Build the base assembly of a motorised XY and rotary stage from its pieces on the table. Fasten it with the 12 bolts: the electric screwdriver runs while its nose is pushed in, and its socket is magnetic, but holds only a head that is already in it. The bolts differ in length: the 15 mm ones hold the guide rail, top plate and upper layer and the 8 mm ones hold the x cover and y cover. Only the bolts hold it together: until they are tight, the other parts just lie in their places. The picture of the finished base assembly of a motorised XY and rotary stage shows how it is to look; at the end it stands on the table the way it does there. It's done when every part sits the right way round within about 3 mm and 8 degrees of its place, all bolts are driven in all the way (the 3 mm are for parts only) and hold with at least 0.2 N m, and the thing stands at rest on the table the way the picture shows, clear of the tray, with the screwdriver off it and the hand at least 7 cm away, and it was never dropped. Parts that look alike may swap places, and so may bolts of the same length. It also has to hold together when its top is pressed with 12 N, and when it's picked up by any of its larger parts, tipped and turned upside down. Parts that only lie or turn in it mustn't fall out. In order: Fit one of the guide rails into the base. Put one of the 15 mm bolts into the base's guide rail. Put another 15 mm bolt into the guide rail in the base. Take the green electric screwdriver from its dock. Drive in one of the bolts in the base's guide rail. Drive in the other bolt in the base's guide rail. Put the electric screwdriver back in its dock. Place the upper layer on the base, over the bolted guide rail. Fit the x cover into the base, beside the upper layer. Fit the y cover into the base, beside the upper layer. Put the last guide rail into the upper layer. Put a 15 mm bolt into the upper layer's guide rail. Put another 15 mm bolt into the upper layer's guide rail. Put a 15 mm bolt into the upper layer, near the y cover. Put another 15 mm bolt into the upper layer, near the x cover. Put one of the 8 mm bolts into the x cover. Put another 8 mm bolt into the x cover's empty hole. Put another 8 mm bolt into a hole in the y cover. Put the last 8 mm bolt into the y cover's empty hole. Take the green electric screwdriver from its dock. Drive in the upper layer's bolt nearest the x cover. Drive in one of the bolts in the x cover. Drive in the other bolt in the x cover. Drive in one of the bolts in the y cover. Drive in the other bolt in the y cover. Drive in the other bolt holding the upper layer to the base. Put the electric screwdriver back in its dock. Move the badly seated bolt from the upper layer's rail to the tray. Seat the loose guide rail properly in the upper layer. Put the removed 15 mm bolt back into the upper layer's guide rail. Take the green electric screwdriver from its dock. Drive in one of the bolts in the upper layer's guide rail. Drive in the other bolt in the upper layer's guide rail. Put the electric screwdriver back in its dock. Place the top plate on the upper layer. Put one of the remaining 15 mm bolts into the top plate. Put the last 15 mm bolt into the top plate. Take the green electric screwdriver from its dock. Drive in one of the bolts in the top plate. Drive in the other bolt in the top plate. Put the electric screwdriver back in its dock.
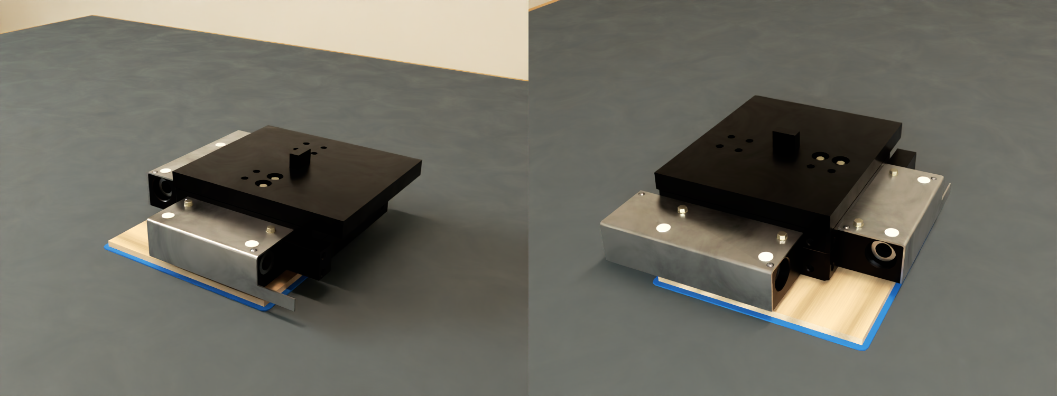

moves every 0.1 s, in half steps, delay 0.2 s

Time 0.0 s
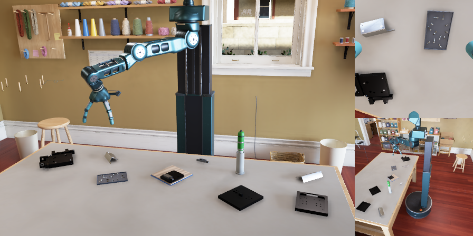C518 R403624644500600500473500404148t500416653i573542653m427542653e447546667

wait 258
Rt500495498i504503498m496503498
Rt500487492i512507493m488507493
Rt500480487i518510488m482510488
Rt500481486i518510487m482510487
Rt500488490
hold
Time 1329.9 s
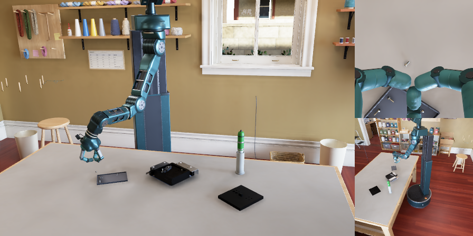C518 R389683641501597526588487545011t500485635i511506634m489507633e441618688

R502536501
R500516500
R500504500
R500500500500500500500
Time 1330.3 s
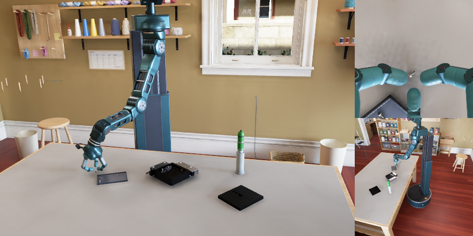C518 R390693641498597524581487557020t500481637i516509636m484509636e442620691

hold
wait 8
R500502500t500506500i496497500m504498500
R500506500
R500510500t500502500i498499500m502499500
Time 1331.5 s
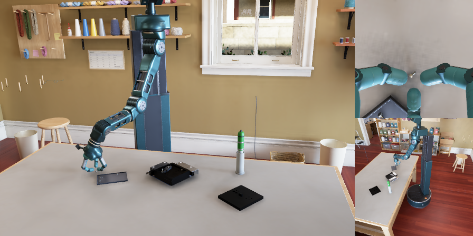C518 R390693641498597524581487557020t500482637i516509637m484509636e442620691

R500512500t500502498i497498498m503498498
R500514500t500503498i496497497m505497497
R500512500
R501508498t500502499
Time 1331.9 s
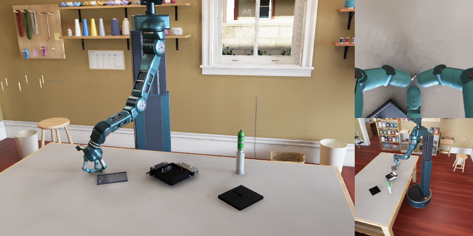C518 R390695641498597524581487557010t500487636i512507636m488507636e441619690

Rt500498501i502501502m498501502
Rt500498502
R500500500
hold
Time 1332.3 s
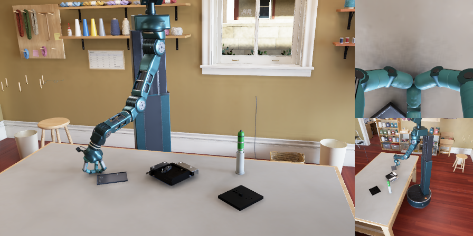C518 R390696641498597524581487557005t500488635i510506635m491505635e441619690

hold
R500502500
hold
R500502500
hold
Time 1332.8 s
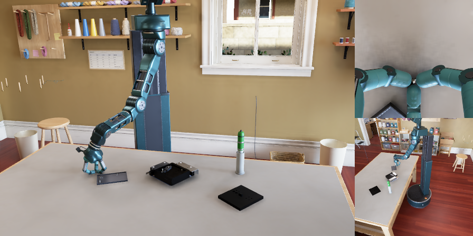C518 R390697641498597524581487557008t500487637i511506636m489506636e441619690

R500502500
Rt500502500i499499500m501499500
Rt500505500i496498500m504498500
hold
R499504502t500505500i496498500m504498500
Rt500499500i496498500m502499500
Ri498499501m500500499
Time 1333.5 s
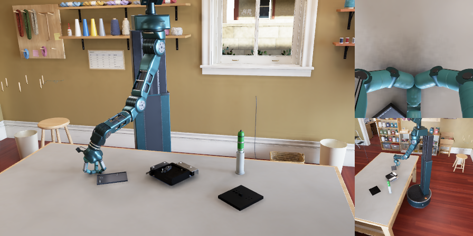C518 R390697641498597524581488557002t500491637i508505636m492505636e441619689

Rt500502498i498499498m503498497
Rt500505497i497498497m505497496
R502504501t500504498
R502502501
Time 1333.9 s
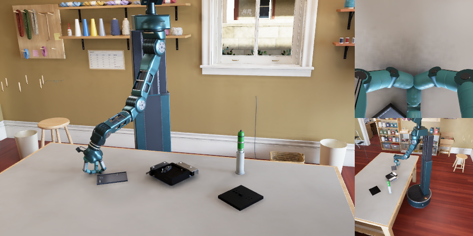C518 R389697641498597524581488557001t500491636i507504635m492505636e441619689

hold
Ri497499499
hold
hold
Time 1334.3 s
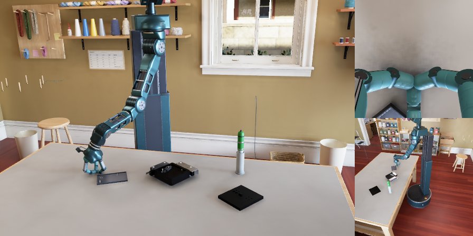C518 R389697641498597524581488557001t500492636i507504635m492505636e441619689

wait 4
R502500501m506497496
R502496501m506497496
R500490500m506497496
R498488499m506498496
R499492502m505498496
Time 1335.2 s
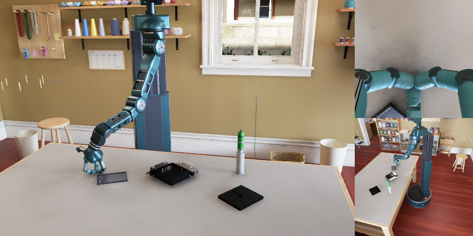C518 R390697641498597524581487557001t500492636i507504635m492505637e441619690

R499496502m505498496
Rm505498496
Rm506498496
Rm506498496
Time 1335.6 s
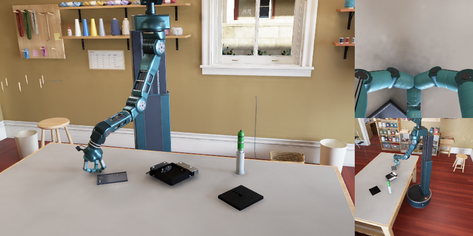C518 R390695641498597524581487557001t500492636i507504636m492504637e441619690

Rm506498496
Rm506498496
Rm506498496
Rm506498496
R500498500m506498496
R502482501m506498496
R506466500497502501500m506498496
R525466496493512502500m506498496
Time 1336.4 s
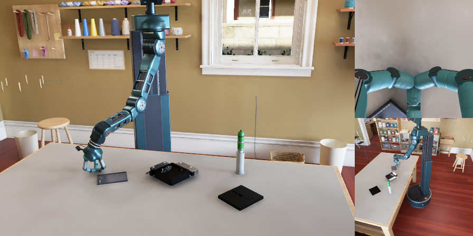C518 R389694641498597524581487557001t500492636i507504636m492504637e441619690

R545474492491524503500m506498496
R559484488489530503500m506498496
R563490487486532504500m506498496
R565496488484532503500m506498496
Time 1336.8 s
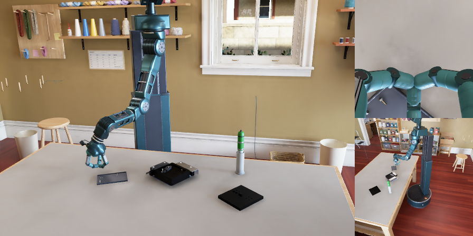C518 R396688640499598519587492548001t500492636i507504636m492504637e445622693

R565496488484534503500m506498496
R563494487486534504500m506499496
R563494487486532504500m506499496
R565496488487532502500m506499496
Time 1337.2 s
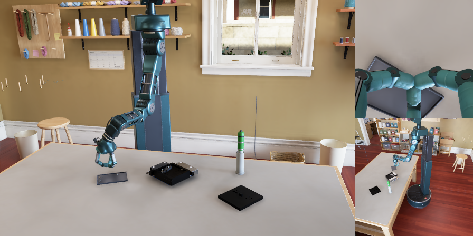C518 R409687637499600508596499527001t500492636i507504636m492504637e453625697

R565496490485532501500m506499496
R558502492487530502500m506499496
R547508491489524503500m506499496
R530520493494514500500m506499496
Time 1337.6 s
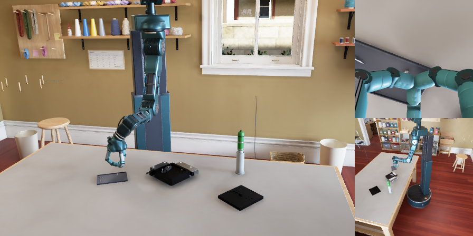C518 R422686635497600498600503505001t500492636i507504636m492504637e459627700

R516528497498506499500t500503499m506499496
R504522499m506499496
Rm506499496
Rm506499495
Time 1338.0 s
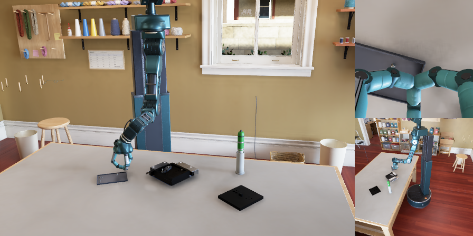C518 R427690633496600494600504495000t500492636i508504636m492504637e461628701

Rm506499496
Rm506499496
Rm506499496
Rm506499496
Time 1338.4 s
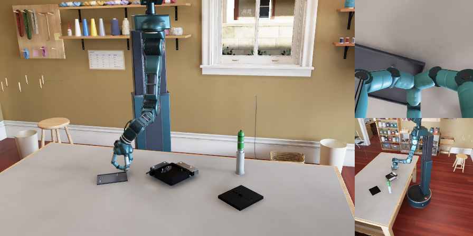C518 R427690633496600494600503495000t500492637i508504636m492504637e461627700

Rm506499496
Ri496499498m506499496
Ri496499498m506499496
Ri496499498m506499496
Rm506499496
Ri496499497m506499496
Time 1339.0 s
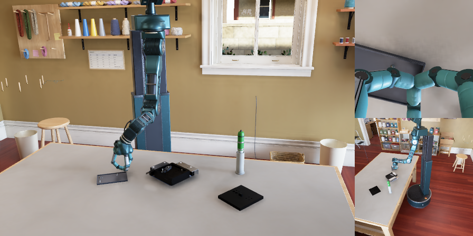C518 R427690633496600494600503496000t500492637i508504636m492504637e461627700

R500502500i496499497m506499496
R499508502500502500500i496499498m506499496
R499514504i496499498m506499496
R498518506i496499498m506499496
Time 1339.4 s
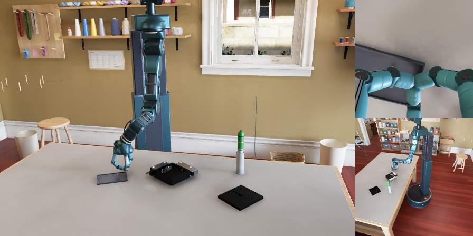C518 R427691633496600494600503496000t500492637i508504636m492504637e461627700

R501518504i496499497m506499496
R501514504i496499497m506499496
R503510503i496499497m506499496
R504506506i496499498m506499496
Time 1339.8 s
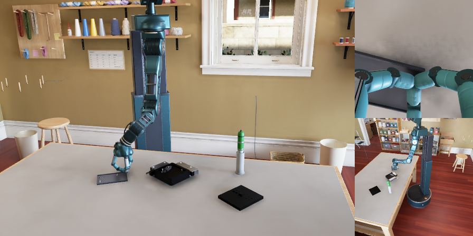C518 R427694634496600494600503495000t500492637i508504636m492504637e461628701

R506502508i496499498m506499496
R504500508i496499498m506499496
Ri496499497m506499496
R503500503503500499500i495499497m506499496
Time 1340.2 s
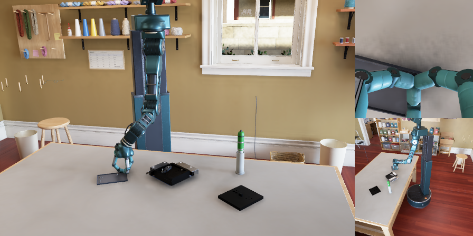C518 R428695635496600494600504495000t500492637i507504636m492505637e461628702

R503500503505500497500i495499497m506499496
R503500503505500497500t500503498i496499497m506499496
R503500503505500497500i496499497m506499496
R505500504506500496500i496499497m506499496
